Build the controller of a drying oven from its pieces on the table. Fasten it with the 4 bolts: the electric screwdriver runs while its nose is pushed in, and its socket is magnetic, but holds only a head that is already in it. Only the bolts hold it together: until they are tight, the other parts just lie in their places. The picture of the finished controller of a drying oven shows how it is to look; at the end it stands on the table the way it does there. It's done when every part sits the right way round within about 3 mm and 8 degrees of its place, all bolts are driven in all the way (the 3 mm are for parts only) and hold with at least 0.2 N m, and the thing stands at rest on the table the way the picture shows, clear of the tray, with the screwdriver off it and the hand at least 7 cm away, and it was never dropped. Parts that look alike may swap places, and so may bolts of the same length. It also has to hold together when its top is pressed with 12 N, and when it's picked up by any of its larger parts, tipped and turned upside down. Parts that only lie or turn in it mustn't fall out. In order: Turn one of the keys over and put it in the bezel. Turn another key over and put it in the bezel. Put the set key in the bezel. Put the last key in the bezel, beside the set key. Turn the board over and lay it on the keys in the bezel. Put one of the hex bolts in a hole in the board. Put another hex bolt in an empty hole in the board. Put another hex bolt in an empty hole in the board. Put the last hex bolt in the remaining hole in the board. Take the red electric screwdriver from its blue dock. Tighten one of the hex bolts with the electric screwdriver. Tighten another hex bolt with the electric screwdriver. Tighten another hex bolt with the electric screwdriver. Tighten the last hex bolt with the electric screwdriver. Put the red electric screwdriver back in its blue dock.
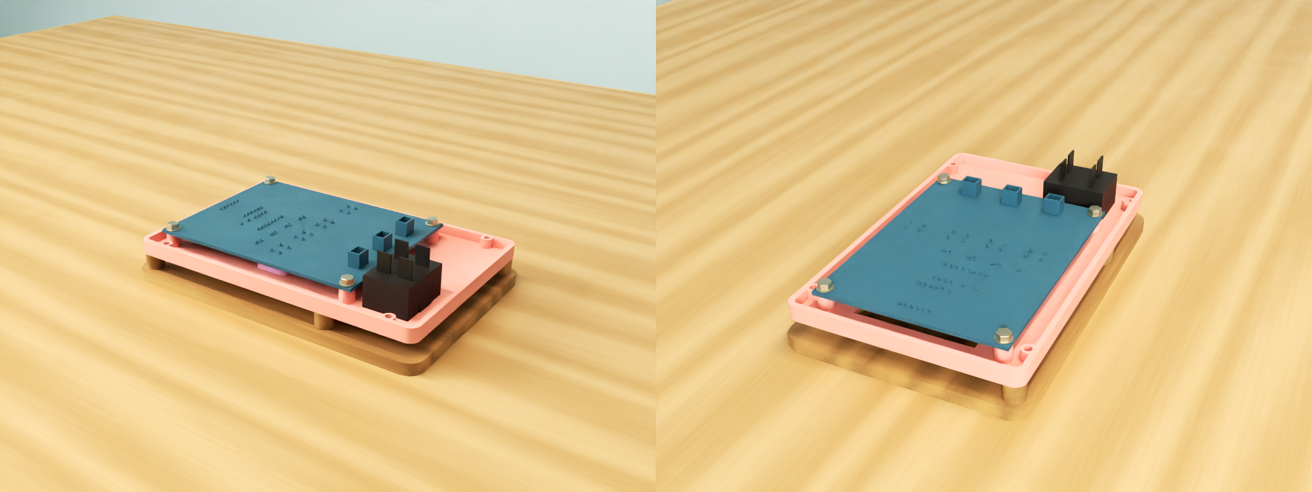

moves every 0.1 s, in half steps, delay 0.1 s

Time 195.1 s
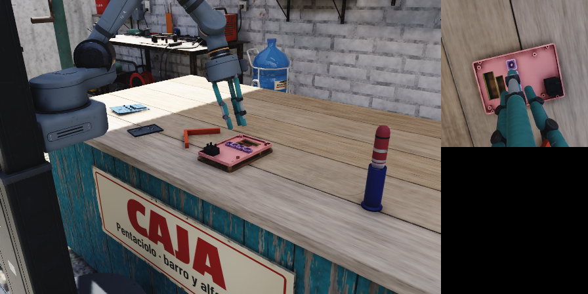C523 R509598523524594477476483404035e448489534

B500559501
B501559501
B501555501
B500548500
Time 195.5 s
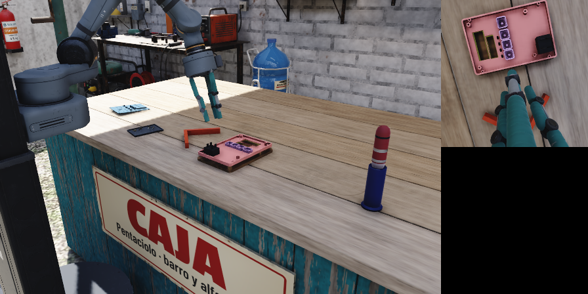C523 R490597541525594477476483404035e429488551

B501537500
B501525500
B500510500
hold
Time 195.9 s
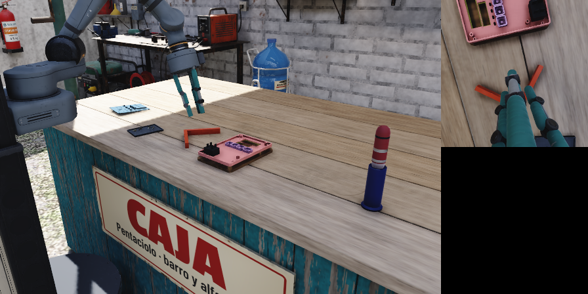C523 R478597552525594477476483404035e416488563

hold
hold
hold
hold
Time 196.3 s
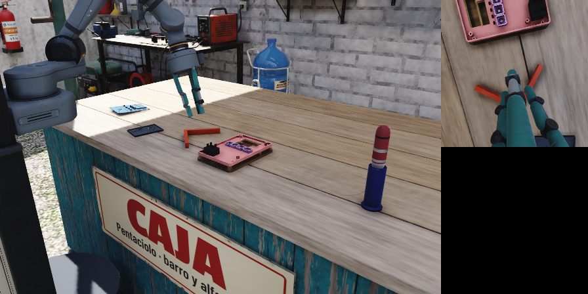C523 R478598552525594477476483404035e416489563

hold
hold
hold
hold
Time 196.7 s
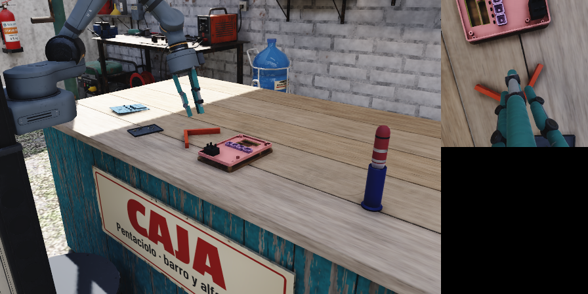C523 R478597552525594477476483404035e416488563

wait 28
R497500503500500500540
R491500511501502501540
R482502527503506500540
R469504545504508501537
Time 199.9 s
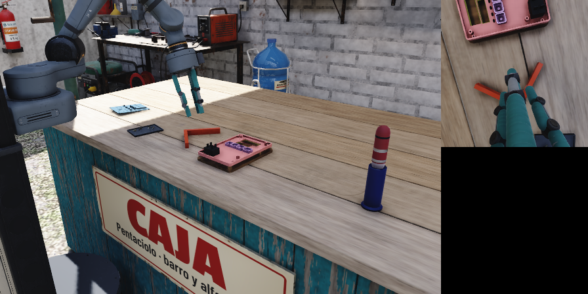C523 R477597553524594477476483404043e415488563

R456504561506512503500
R450504575507514504500
R445504581507516504500
R443506582507516504500
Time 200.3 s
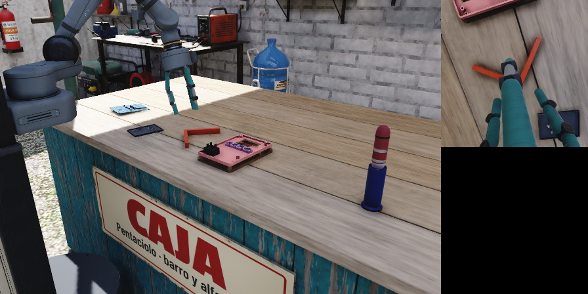C523 R468598566521596479468487406079e410488570

R442506580508516506500
R440506579508516506500
R442506578507516504500
R442504578507516504500
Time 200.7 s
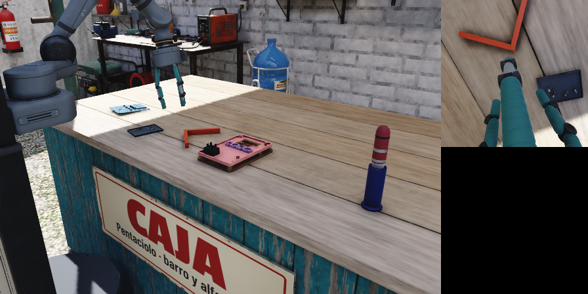C523 R455599584516597483456491410080e404489578

R443504579508516506500
R446504579508516506500
R446502582506516506500
R445504586506516506500
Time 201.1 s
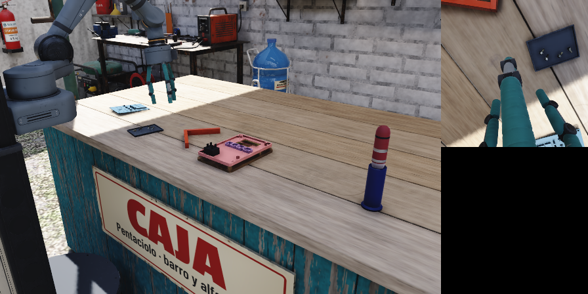C523 R443600601510598486446494416080e398490585

R443506585508516506500
R442506583508516506500
R442504580506516506500
R443506582506516506500
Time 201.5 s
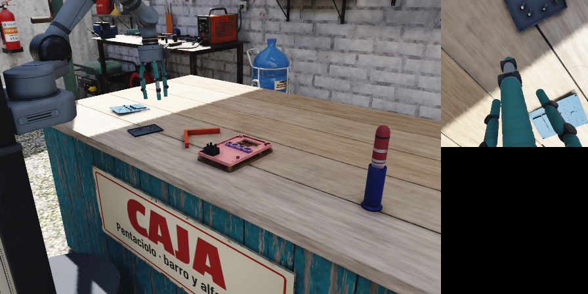C523 R431601620505599489436495423080e393493594

R443506582507516507500
R443504579507516507500
R445506575506516506500
R448512572506516506500
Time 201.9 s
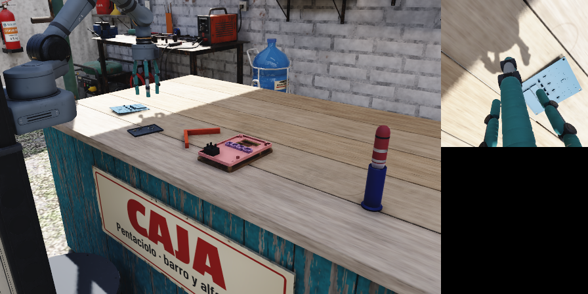C523 R418602637499600492427494432080e389498602

R455518562504514504500
R467524547504510504500
R477524528
R490520513
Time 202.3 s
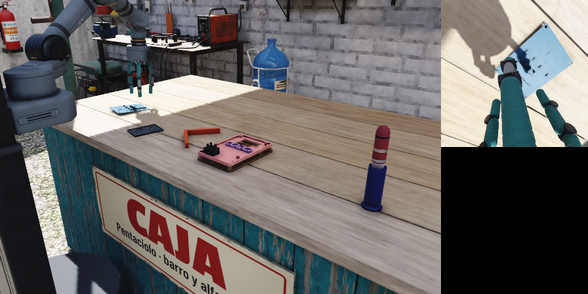C523 R409605650496600495421493439080e386504610

R497514503
hold
hold
R500500500
